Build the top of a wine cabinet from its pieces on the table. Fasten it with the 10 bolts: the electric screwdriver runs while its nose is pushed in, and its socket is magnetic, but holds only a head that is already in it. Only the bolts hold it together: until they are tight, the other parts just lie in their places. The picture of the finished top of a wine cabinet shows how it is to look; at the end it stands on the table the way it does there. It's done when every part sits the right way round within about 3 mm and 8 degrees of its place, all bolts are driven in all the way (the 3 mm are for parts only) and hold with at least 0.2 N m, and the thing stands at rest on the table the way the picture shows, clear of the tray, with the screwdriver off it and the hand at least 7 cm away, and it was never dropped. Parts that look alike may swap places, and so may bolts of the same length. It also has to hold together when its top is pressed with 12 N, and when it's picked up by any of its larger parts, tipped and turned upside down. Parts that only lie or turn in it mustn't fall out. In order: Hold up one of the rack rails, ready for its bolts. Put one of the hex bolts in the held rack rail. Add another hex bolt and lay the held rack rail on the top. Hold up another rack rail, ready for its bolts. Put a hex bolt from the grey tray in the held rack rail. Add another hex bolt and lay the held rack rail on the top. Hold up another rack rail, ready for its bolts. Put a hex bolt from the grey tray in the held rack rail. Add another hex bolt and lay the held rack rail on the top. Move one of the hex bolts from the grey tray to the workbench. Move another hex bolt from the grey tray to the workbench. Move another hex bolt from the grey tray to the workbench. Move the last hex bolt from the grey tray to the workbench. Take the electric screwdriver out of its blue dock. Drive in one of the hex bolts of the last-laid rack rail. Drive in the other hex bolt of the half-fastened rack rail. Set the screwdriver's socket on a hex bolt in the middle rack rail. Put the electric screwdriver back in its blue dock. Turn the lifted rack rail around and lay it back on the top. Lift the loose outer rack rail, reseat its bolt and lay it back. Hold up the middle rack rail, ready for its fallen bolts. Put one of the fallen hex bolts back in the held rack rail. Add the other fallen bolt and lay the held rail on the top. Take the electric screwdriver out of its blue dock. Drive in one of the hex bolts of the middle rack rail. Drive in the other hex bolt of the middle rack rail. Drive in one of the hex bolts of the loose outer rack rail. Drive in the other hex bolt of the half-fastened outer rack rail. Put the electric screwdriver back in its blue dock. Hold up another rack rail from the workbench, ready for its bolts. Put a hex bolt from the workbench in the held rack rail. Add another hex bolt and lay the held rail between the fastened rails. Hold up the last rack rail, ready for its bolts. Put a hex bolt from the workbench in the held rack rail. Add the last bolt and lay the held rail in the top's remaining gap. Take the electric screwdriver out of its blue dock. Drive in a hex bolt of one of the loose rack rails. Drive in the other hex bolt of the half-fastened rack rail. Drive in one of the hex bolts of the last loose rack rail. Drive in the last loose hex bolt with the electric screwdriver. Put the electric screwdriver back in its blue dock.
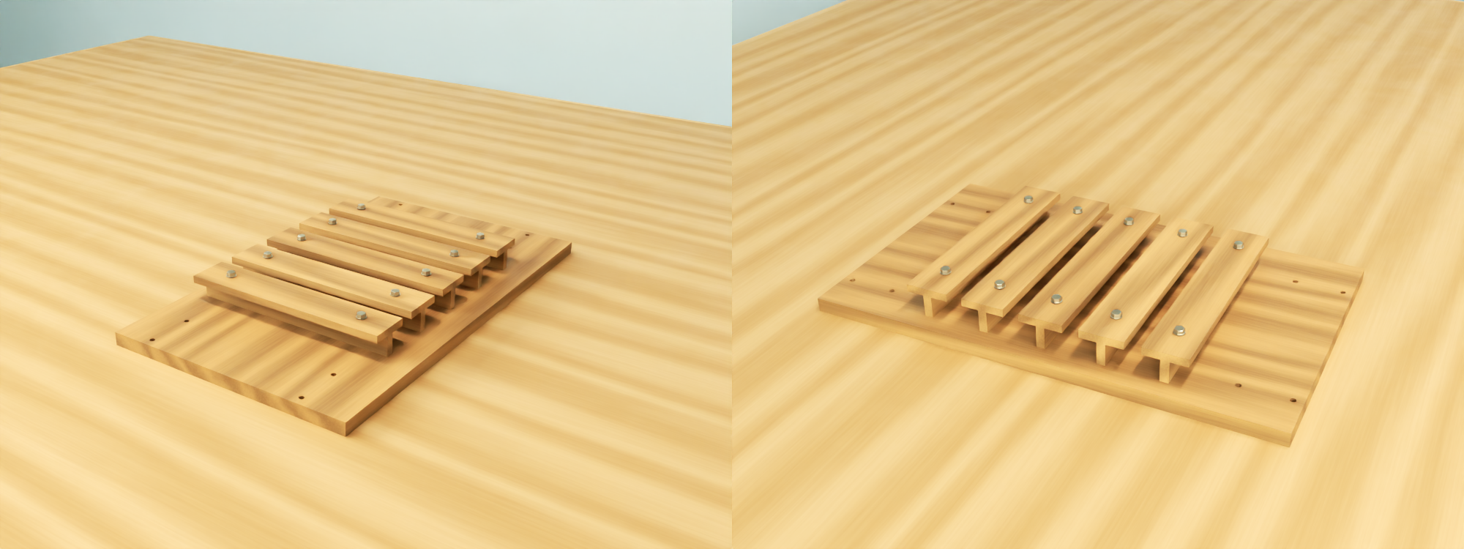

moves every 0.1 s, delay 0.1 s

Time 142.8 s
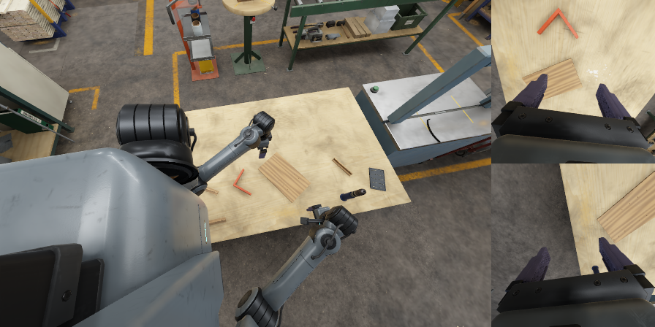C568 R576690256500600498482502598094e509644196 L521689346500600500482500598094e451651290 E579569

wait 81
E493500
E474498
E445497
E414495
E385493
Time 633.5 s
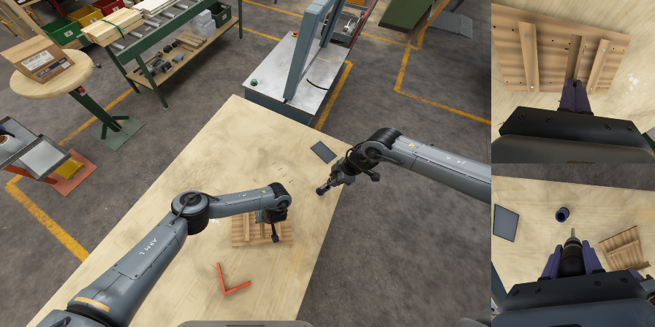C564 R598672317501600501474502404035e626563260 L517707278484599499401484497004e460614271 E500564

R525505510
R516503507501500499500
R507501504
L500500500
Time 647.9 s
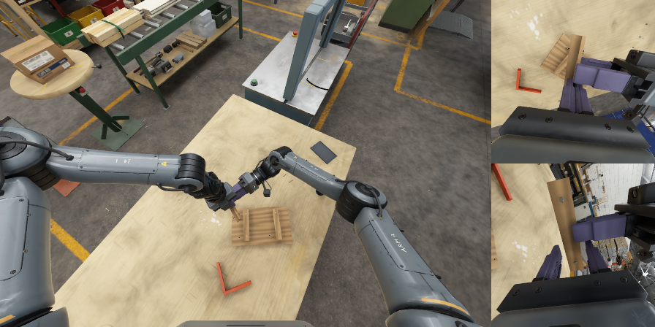C564 R478667292420523444470405503046e575609277 L484663285528596496581479555004e399560282 E500564

R500500500500500500460
hold
hold
hold
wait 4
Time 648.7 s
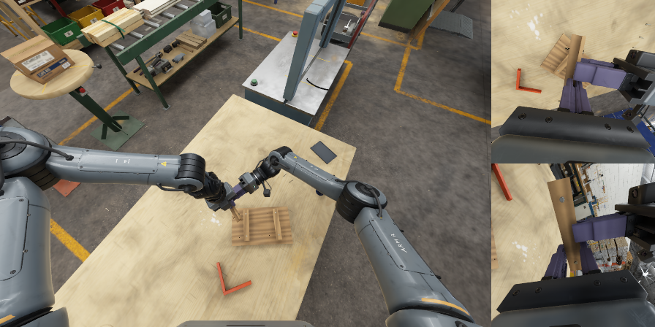C564 R478667292420523445470405503027e575609277 L484662285528596496581479555004e399560282 E500564

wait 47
L500501500500501500514
L500501500500501500510
hold
hold
L500500500
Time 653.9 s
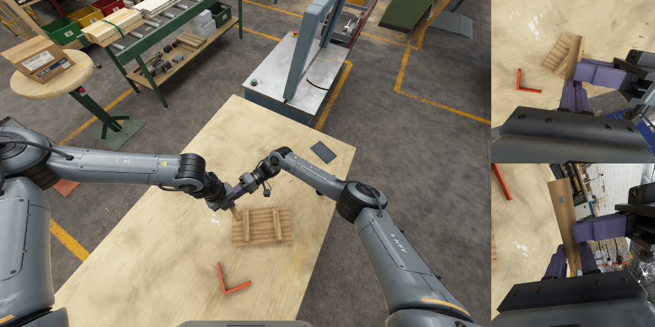C564 R478667292420523445470405503027e576609277 L484663285528596496581479555007e400560282 E500564

hold
L500499500
L499498500
L499495500
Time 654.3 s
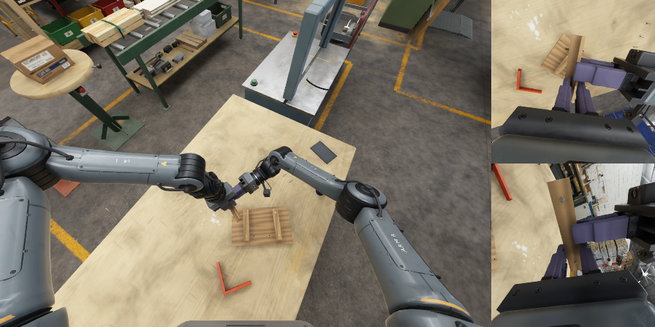C564 R478667292420523444470405503027e575609277 L484662285528596495581479554014e399560282 E500564

L498492501
L496489501
L495486501
R500501500500500499500 L496484501
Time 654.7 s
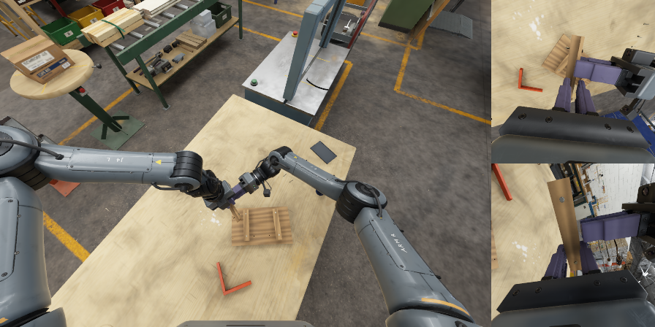C564 R478667292420523445470405503027e575609277 L483658286528596495581479554014e397557281 E500564

R503505498501500496500 L496485502500499500500
R508511496503502492500 L494489503500498500500
R514520494506504486500 L493497504500495500500
R519527493509505480500 L492506506500491500500e493501496
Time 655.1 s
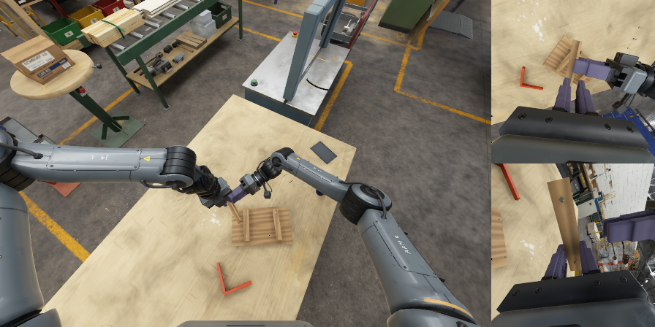C564 R482672291422536448458409500027e581611274 L480653287528596497579479558014e394554279 E500564

R523531492511505476500 L489516510500487500500
R526534491511506474500 L487522513500484500500
R528535491511506474500e520495493 L486525513500483500500
R529534491512506474500 L486525512500484500500
